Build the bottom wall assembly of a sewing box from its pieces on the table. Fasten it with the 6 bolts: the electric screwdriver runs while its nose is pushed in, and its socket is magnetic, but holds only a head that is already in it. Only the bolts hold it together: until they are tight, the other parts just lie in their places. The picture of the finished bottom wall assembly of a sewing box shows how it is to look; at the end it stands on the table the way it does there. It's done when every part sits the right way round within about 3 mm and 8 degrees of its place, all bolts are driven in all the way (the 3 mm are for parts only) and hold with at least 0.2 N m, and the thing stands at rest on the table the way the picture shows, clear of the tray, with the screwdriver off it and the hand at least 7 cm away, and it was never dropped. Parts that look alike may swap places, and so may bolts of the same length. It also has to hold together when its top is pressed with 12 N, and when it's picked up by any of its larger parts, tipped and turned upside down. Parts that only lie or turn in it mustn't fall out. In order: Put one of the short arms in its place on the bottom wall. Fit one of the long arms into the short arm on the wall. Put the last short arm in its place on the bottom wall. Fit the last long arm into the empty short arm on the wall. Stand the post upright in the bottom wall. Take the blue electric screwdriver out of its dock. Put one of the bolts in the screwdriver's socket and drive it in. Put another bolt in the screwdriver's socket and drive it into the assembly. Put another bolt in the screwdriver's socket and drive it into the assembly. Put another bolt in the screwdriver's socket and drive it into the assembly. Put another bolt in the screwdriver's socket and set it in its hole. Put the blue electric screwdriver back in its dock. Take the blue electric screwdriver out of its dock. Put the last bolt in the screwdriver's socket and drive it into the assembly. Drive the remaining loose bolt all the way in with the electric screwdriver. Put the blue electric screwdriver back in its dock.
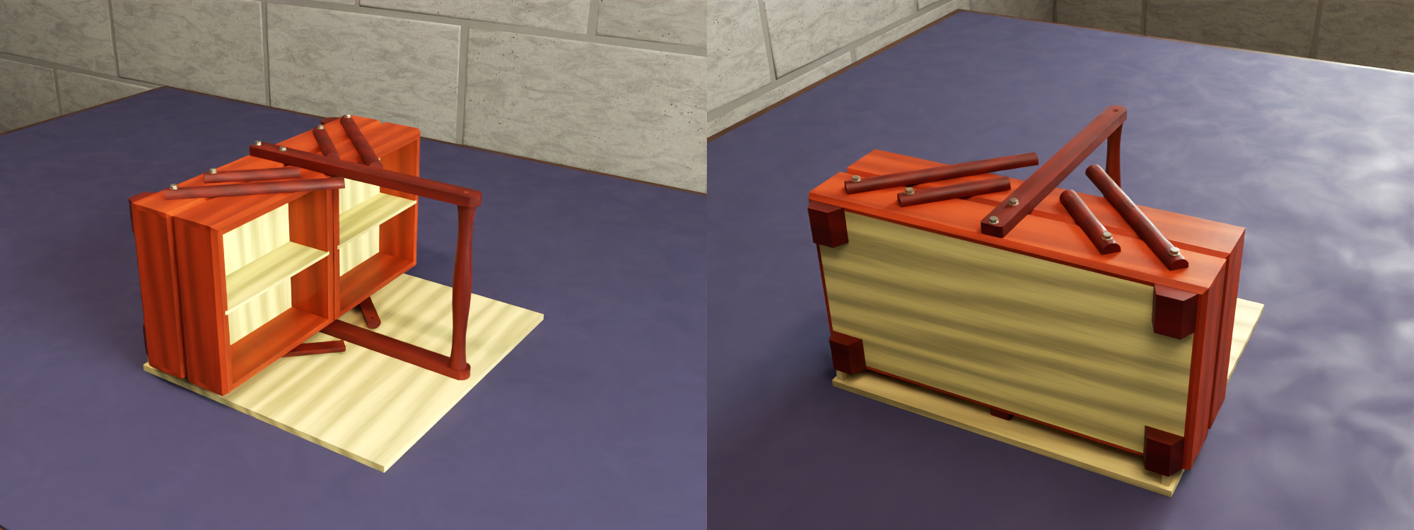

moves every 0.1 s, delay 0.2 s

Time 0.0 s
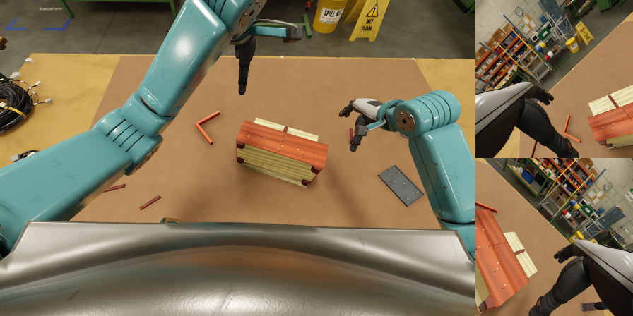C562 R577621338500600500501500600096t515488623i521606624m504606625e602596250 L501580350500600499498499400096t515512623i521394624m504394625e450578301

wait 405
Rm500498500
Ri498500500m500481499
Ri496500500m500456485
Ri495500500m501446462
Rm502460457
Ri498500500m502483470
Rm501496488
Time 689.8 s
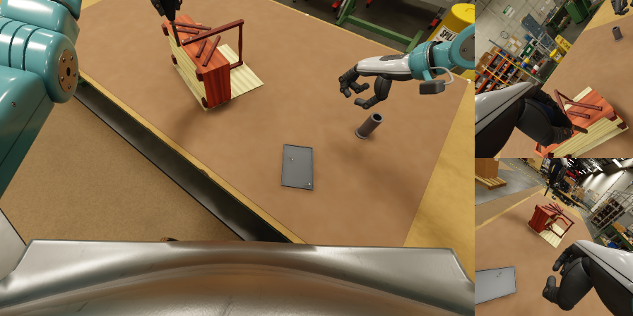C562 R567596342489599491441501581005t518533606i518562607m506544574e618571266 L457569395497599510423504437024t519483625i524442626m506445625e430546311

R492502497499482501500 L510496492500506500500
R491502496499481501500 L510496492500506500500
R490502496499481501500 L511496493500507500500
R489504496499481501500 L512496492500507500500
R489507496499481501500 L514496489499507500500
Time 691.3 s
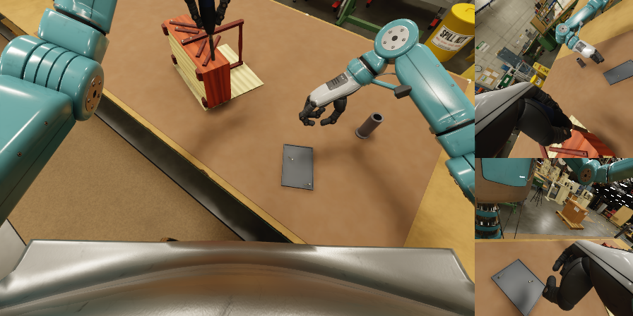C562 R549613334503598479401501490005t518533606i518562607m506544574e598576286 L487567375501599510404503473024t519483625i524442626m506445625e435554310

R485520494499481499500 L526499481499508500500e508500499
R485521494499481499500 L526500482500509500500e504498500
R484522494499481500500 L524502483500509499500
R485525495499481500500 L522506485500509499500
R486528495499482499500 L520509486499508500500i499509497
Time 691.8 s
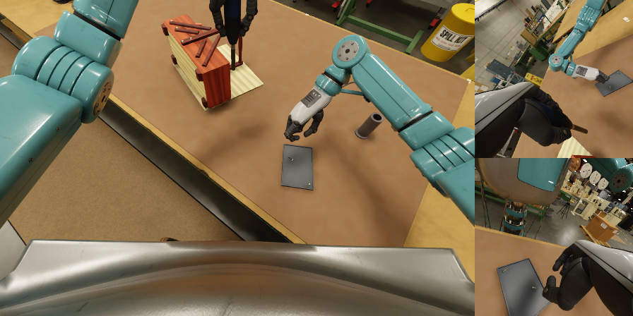C562 R541624331511597479410500456005t518533606i518562607m506544574e586578292 L500567366502599510401504488024t519483625i524442626m506445625e439555310

R487529495499482499500 L518511487500508500500
R488528495499483499500 L515512488500508500500
R491522496499487499500 L511509491500506500500
R494515497500491500500e485496505 L507506495500504500500
R497507499 L504502498
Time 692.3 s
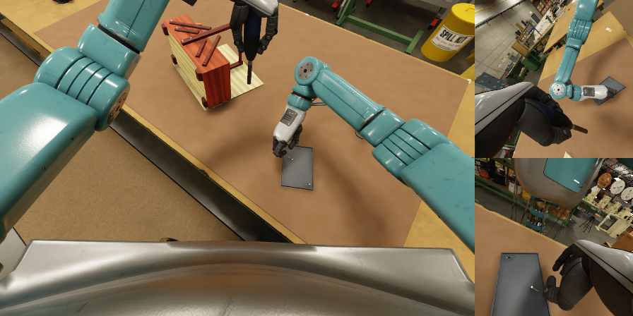C562 R535637329517597481426500432005t518533606i518562607m506544574e574578296 L509573359504599510400504501024t519483625i525442626m506445625e443557309

R499502500 L502500499
hold
hold
hold
hold
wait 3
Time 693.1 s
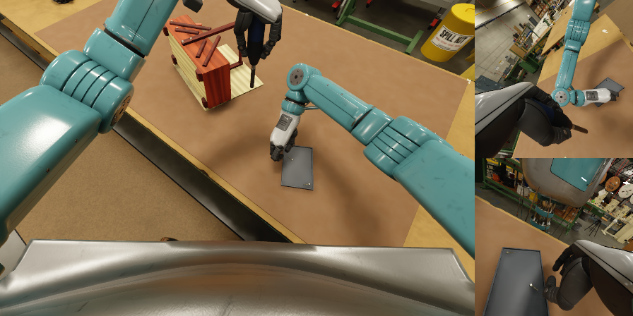C562 R534641329518597482430500428005t518533606i518562607m506544574e570578297 L510574359504599510400504503024t519483625i525442626m506445625e444558309

hold
hold
hold
hold
hold
hold
hold
hold
hold
hold
Li497509497
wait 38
Li499509497m499513493
hold
hold
Lm501512493
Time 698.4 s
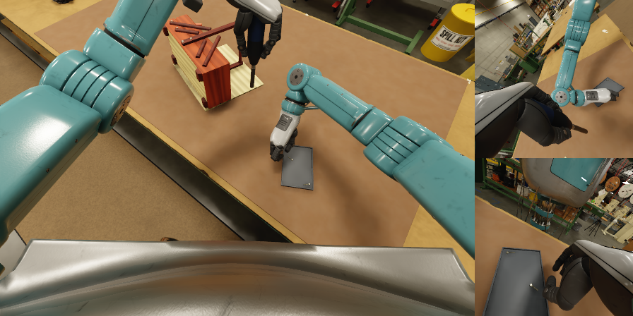C562 R534641329518597482430500428005t518533606i518562607m506544574e570578297 L510574359504599510400504503024t519483625i524442626m505445625e444558309

hold
hold
R504504501500498499500
R509508501500497499500
R513512502500496500500
R515514503500495500500
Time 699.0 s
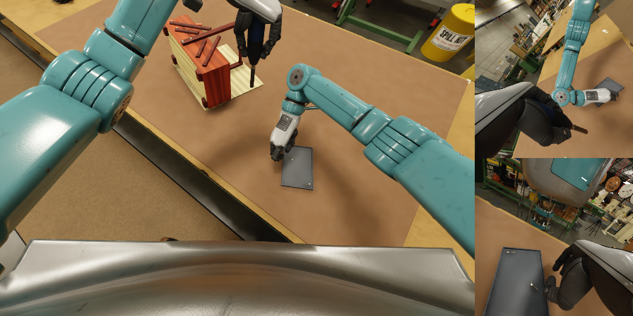C562 R535641329519597482431500428005t518533606i518562607m506544574e570578297 L510574359504599510400504503024t519483625i524442626m505445625e444558309

R511514502500496500500
R505513501 Li498509497
R502509500
hold
hold
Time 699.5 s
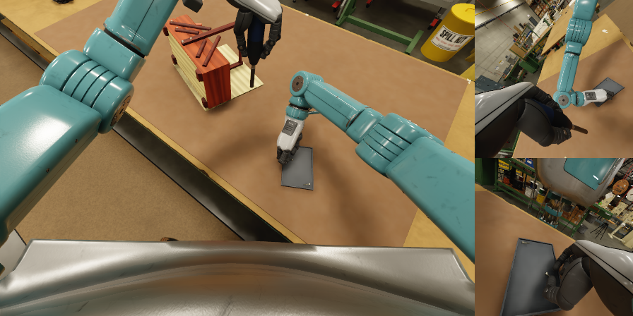C562 R540648330520597483436500424005t518533606i518562607m506544574e566577298 L510574359504599510400504503024t519483625i524442626m505445625e444558309

hold
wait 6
R500501500
R500502500
R500503500
R500504501
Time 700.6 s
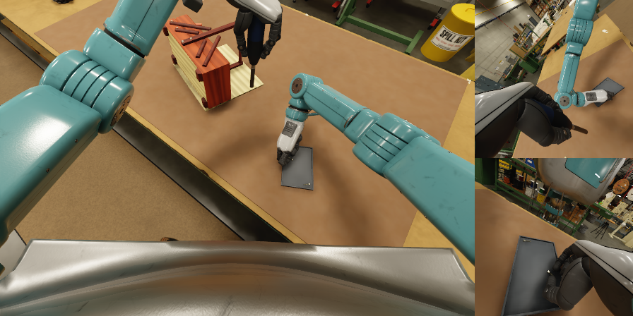C562 R541649330520597483436500424005t518533606i518562607m506544574e565577298 L510574359504599510400504503024t519483625i524442626m505445625e444558309

R501504502
R503504504i499500501
R504504505i499499501
R505503505501500499500 Lt499480496
R503503504t500499501 Li498510496
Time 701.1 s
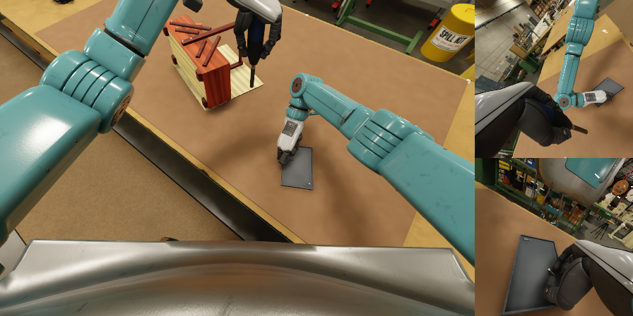C562 R541650331520597483436499423005t518533606i518562608m506544574e561575300 L510574359504599510400504503024t519483625i524442626m505445625e444558309

hold
R500503499t500498501
R499503497
R499503496
R498503495
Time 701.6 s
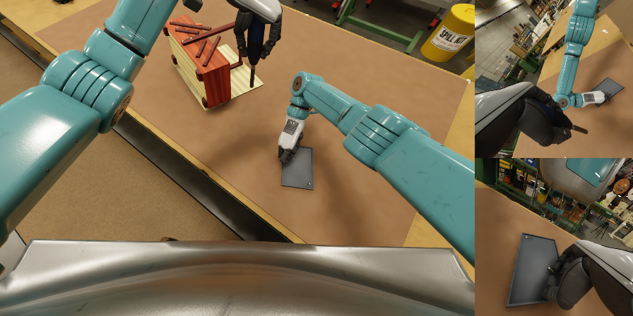C562 R542650332520597484436500423004t518533606i518561607m506544574e560574300 L510574359504599510400504503024t519483625i525443626m505445625e444558309

hold
Ri499502502
R499504498t499499502
Ri499503502
hold
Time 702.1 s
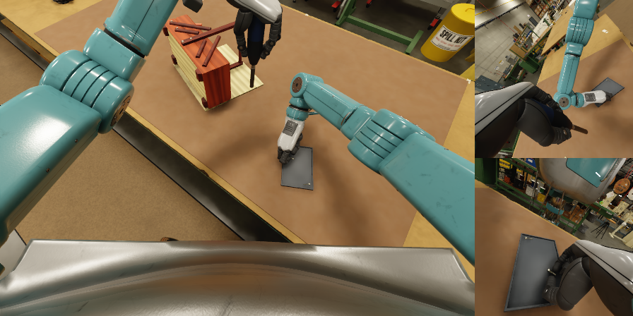C562 R541650331520597484436501423005t518532606i518559607m506544574e562576299 L510574359504599510400504503024t519483625i525443626m505445625e444558309

R499504498i499504502
hold
Re493509495
Ri499505501
hold
Rt499499501
R499504498 Lt500480496
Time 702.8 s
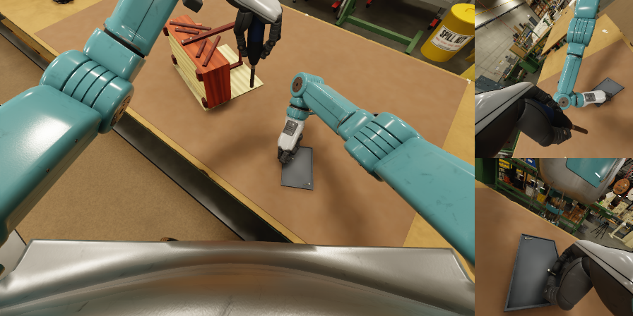C562 R541650331520597484436500423005t518532606i518560608m506544574e561577298 L510574359504599510400504503024t519483625i525443626m505445625e444558309

R500504499
R501503501i499504502
R502503502
Lt499480496
hold
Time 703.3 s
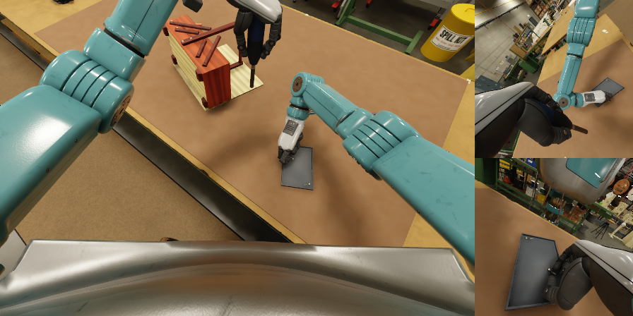C562 R542650332520597483436500423005t517533606i518563608m506544574e560577299 L510574359504599510400504503024t519483625i525443626m505445625e444558309

Ri499501501
Ri499500501
Ri499501500
Rt500502499i500497499m500500499
Rt501505498i501494498m500500497
Rt501507497i501493497
Rm500500497
Rt500502499i500498499m500500497
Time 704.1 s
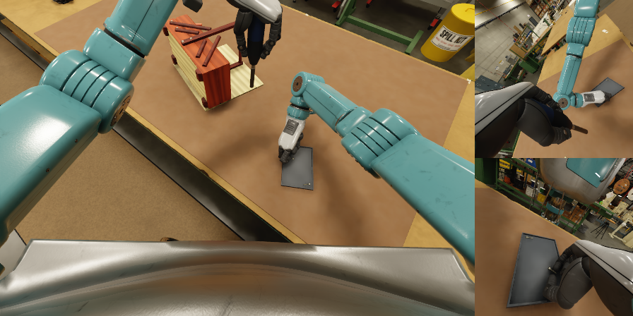C562 R542650332520597484436500423000t518537604i519559606m506544572e559576299 L510574359504599510400504503024t519483625i525443626m505445625e444558309

Rt500498501i500500501m500500497
Rt500499501m500500497
Rt500502500i500498500m500500497 Li497510496
Rt500504499i500497499m500500497
Rt500504499i500497499m500500497
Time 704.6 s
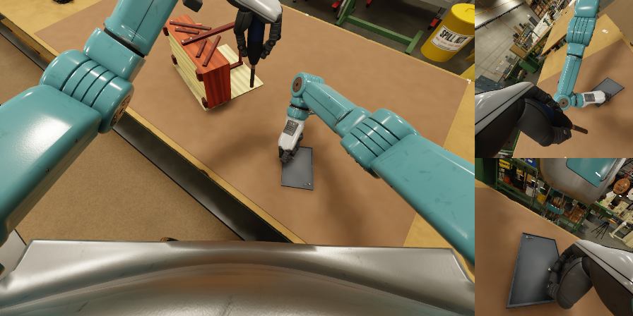C562 R542650332520597484436501423000t518539604i519557605m507544568e559576299 L510574359504599510400504503024t519483625i525443626m505445625e444558309

Rt500503500i500497500m500500497
Rm500501498
Rt500504499
Ri501496499m500501499
Rt500505498
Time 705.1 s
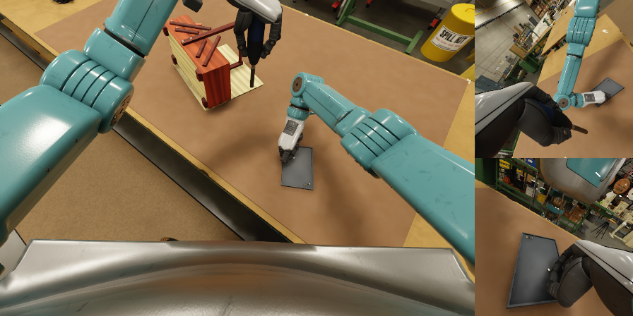C562 R542650332520597484436500423000t518541604i519555606m507545563e559576299 L510574359504599510400504503024t519483625i524442626m505445625e444558309

hold
Ri500495498
hold
Ri501495498
hold
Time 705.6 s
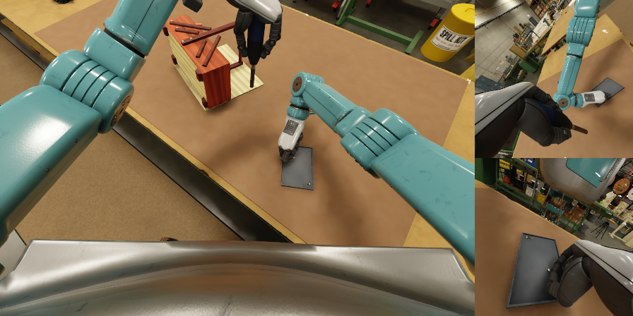C562 R542650332520597484436500423000t518541605i519555606m507545563e559576299 L510574359504599510400504503024t519483625i524442626m505445625e444558309

R501501500
R501498500
R501495500 Li498510497m500511494
R500491500
R500489499
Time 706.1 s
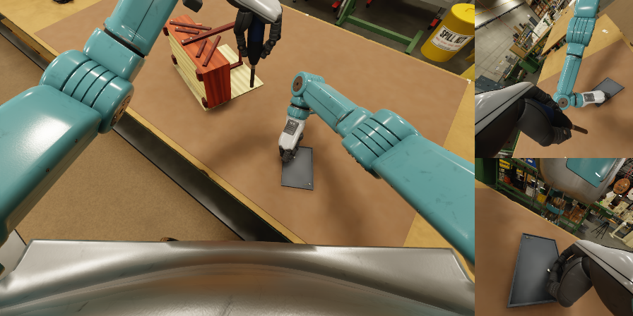C562 R542649332520597484436501423000t518541605i519554607m507545563e560577299 L510574359504599510400504503024t519483625i524442626m505445625e444558309

R500489499
R500491500
R500493500 Lt498480496
R500495500
hold
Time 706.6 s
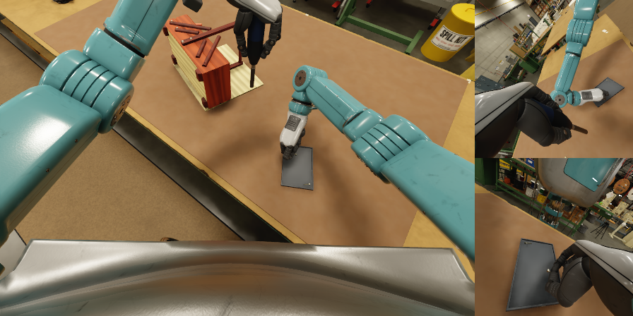C562 R542644332520597484436501423000t518541605i519554607m507545563e565578297 L510574359504599510400504503024t519483625i523442626m505445625e444558309

hold
hold
hold
hold
Rt501505497
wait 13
R499499500499502500500
R497497501498505499500
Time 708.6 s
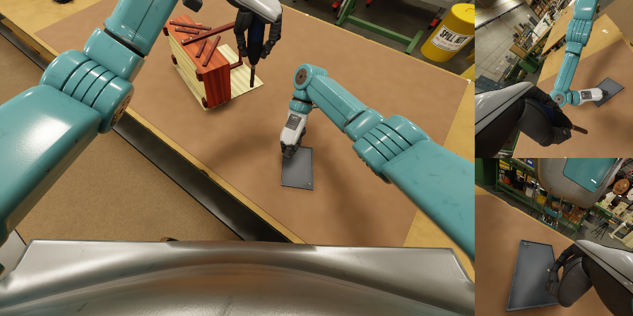C562 R542644332520597484436501423000t518541605i519554607m507545563e565578297 L510574359504599510400504503024t519483625i523442626m505445625e444558309

R496493503496510498500
R495491504495514498500e497489508
R494490504494516498500
R495489505494517497500
R494489505493518498500
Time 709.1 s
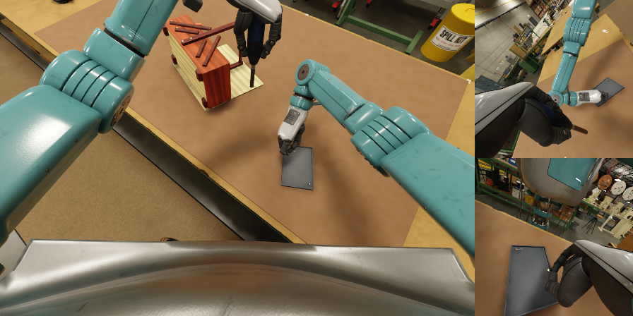C562 R540640333519594473422498437000t518541605i519554607m507545563e563574300 L510574359504599510400504503024t519483625i523442626m505445625e444558309

R494489505493518498500
R494489504494517498500
R495489504494517497500
R495489504493517497500
R494489504493518498500
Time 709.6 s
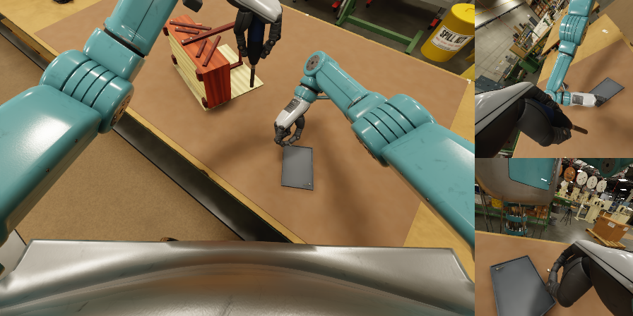C562 R537634335512589457406496465000t518541605i519554607m507545563e563571302 L510574359504599510400504503024t519483625i523442626m505445625e444558309

R494489504494518498500
R496490504494517498500
R495490504494517498500
R494490505493517499500 Li498510496
R494492505492517500500
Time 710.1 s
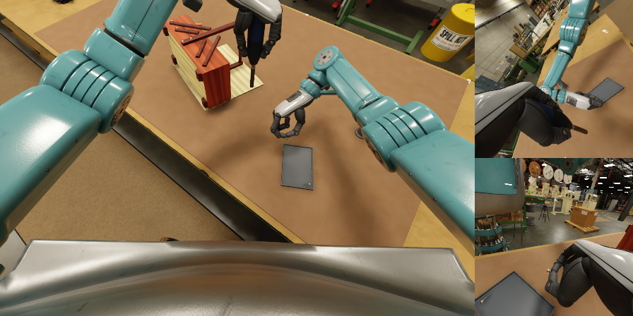C562 R534629336501584446400497494000t518541605i519554607m507545563e567573300 L510574359504599510400504503024t519483625i523442626m505445625e444558309

R494493506492517502500
R494494506492516504500
R494495507492516505500
R493496508492516505500
R493497508492516505500
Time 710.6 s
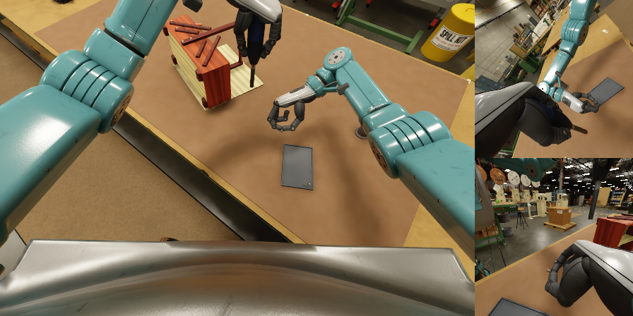C562 R530624339481575437403496524000t518541605i519554607m507545563e570576298 L510574359504599510400504503024t519483625i523442626m505445625e444558309

R492497507492516506500
R493497507492516506500
R493497507492516506500
R493497507492516506500
R493497507492516506500
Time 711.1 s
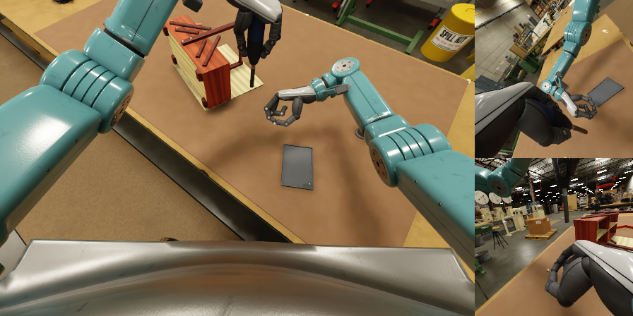C562 R525622343455562435415493552000t518541605i519554607m507545563e572580295 L510574359504599510400504503024t519483625i523442626m505445625e444558309

R493497506492516506500
R492497506492516506500
R492497506491515506500
R492497506491515506500e504515483
R492497505492515507500
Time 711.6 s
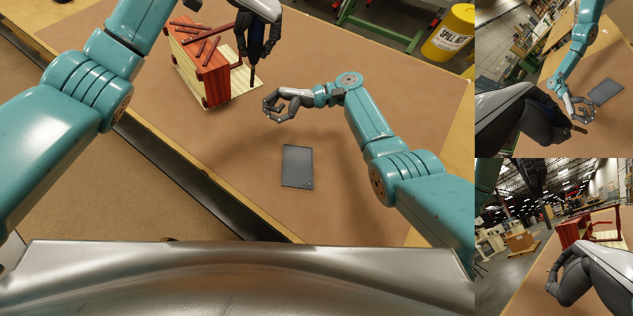C562 R519619347430545445436495577000t518541605i519554607m507545563e574589287 L510574359504599510400504503024t519483625i523442626m505445625e444558309

R492497505493515509500
R491497506494514510500
R490499507494513512500
R490501507495512513500
R490501507496512514500
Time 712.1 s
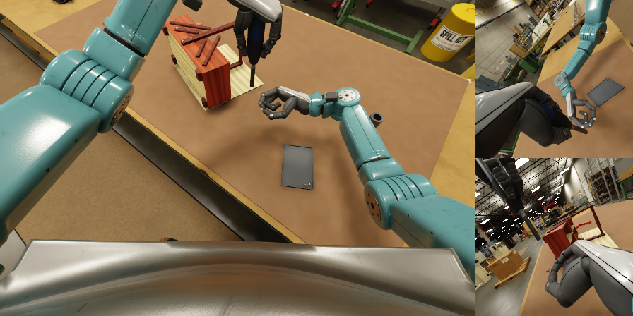C562 R515617351413528459456498590000t518541605i519554607m507545563e573595279 L510574359504599510400504503024t519483625i523442626m505445625e444558309

R490501506496511514500
R490501506496511515500
R490501507496512515500
R490501506495511514500 L500500500
R490499506496510512500 L500502500
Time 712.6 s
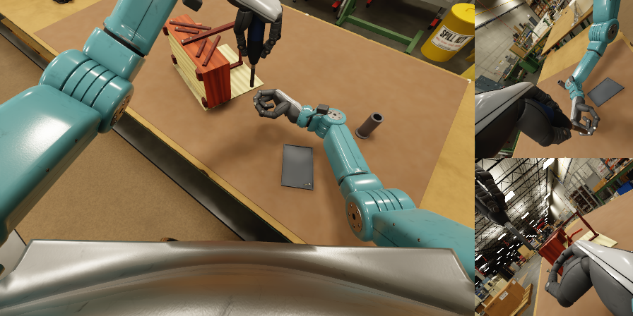C562 R509616355403501477477497597000t518541605i519554607m507545563e565599274 L510574359504599510400504503024t519483625i523442626m505445625e444558309

R493500504497507509500 L499507500
R496500502499504505500t501505498 L499514500
R498500501 L499518499
Rt501506497i500495497 L499518499499501501500
R500500500500500500500i501494497 L499512500
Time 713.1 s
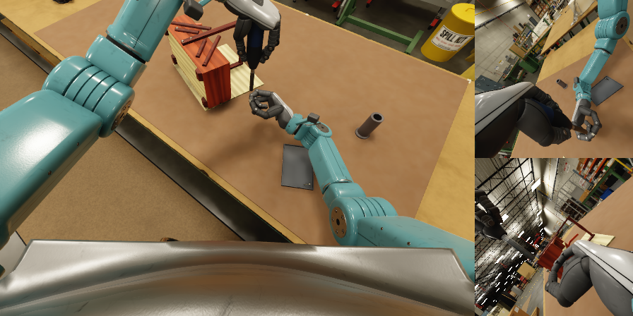C562 R505616358402484490490499599000t518541605i519554607m507545563e558601271 L510578359504599510400504503024t519483625i523442626m505445625e444560308

L500505500500500500500
hold
L500499500
hold
Lt498480496
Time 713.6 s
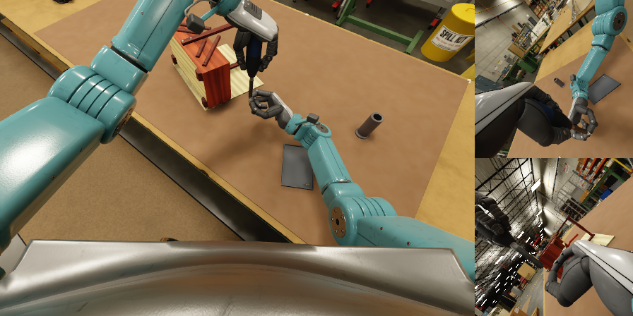C562 R505616358402484490490500600000t519541606i520554607m507545563e557601272 L510583359504600509400504504024t519483625i523442626m505445625e443563307

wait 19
L500501500
L500506500
L500507500
R500499500 L500503500
hold
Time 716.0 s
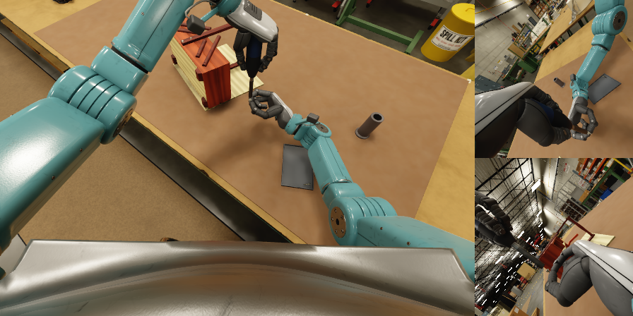C562 R505616358402484490490499599000t519541606i520554607m507545563e557601272 L510584359504600509400504504024t518483625i523442626m505445625e443563307

hold
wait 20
Lm500512493
L502499500
L503500501
hold
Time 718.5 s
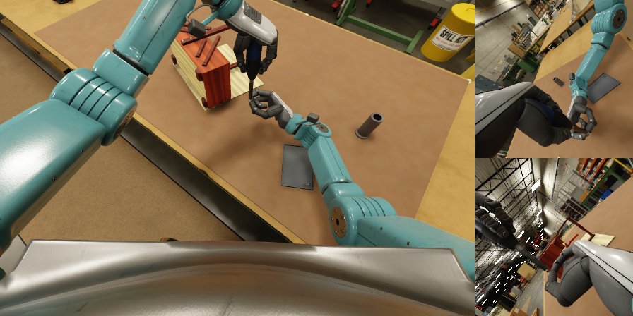C562 R505616358402484490490499599000t519541606i520554607m507545563e557601271 L510585359504600509400504504024t518483625i523442626m505445625e443564307

L500500500
L499500500
L498500499
Rt501506497 L498500499
L498500498
